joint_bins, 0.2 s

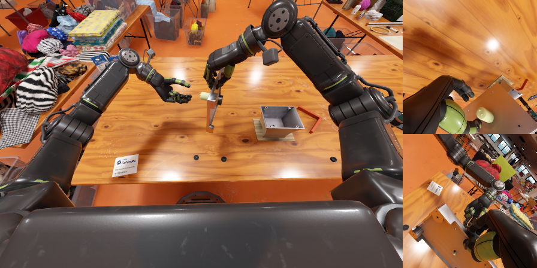R joints 76 36 -55 100 96 -78 -25, 472 -57 298, 8 7 -99, 11 99 8, 0, tips 16 44 122, 20 58 125, 4 56 125, -13 53 122, -27 52 109. L joints 61 30 -51 72 109 -87 110, 521 46 232, -26 -97 0, 1 0 100, 44, tips 15 -18 124, 24 -76 125, 6 -76 125, -10 -40 66, -21 -39 60. Torso joints 410. Base. Head -1 58. Camera 94 2 604, 52 -1 -85, -2 -100 0

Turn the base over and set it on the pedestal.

127 130 129 129 129 128 128 0 128 128 128 128 128 128 128 128 128 128 128 128 128 128 128 128 128 128 130 127 129 130 116 128 128 128 128 128 128 128 128 128 128 128 128 128 128 128 128 123 111 128 128 128
